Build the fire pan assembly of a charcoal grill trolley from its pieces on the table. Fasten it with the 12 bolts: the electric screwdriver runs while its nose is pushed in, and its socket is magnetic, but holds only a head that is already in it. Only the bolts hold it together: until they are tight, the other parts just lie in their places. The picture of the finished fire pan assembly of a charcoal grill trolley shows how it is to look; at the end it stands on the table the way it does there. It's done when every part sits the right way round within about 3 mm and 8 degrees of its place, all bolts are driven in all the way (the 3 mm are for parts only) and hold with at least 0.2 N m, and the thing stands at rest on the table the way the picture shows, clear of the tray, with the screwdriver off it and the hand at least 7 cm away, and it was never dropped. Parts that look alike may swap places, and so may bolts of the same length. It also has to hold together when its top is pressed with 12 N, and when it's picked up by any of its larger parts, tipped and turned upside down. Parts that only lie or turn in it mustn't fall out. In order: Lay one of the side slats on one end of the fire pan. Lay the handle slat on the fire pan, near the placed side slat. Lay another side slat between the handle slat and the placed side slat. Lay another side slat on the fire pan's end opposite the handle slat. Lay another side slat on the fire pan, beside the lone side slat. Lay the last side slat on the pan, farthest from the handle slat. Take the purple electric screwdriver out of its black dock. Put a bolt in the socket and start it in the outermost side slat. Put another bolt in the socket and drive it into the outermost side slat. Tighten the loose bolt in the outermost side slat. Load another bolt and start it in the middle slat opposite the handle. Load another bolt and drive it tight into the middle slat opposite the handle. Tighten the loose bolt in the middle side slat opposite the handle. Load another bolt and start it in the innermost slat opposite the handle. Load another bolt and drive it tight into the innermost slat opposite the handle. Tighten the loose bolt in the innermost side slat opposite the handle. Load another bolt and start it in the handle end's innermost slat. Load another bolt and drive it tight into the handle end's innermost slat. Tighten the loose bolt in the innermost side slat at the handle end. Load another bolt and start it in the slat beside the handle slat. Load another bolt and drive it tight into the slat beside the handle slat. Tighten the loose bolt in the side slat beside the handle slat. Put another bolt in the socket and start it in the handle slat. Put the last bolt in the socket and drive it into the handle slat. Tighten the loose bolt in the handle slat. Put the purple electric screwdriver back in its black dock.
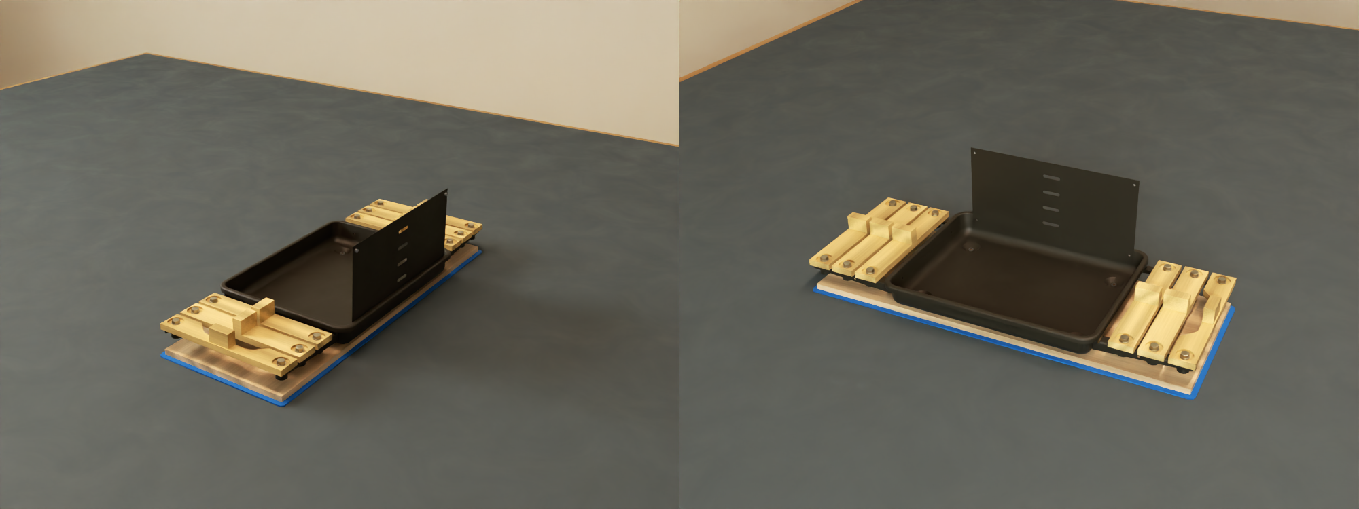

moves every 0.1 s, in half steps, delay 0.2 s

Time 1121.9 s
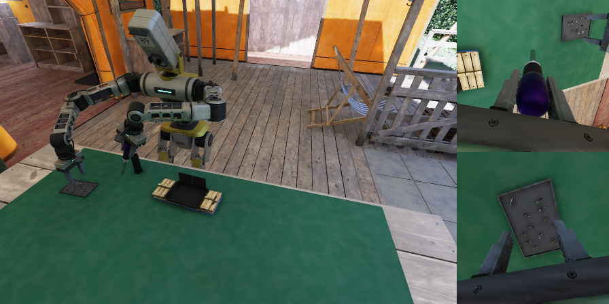C536 R323700462500600499473500404058e309633532 L396652451460591510422460547035e488607463

R452544512500526500500
R472544506500516500500
R490538501
R498526499
hold
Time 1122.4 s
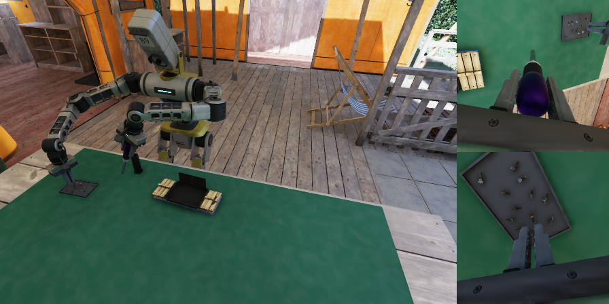C536 R309710465501600500450500413007e308636535 L396652451460591510421460547035e488607463

hold
R500500500
R500500500
hold
hold
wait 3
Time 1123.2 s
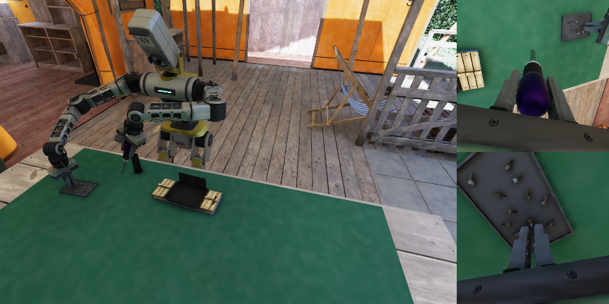C536 R309714465501600500450500413007e309638534 L396652451460591510422460547035e488607463

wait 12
R500504500
R502510501499504502500
R502516501
R502514501500502500500
R500510500
R500504500
hold
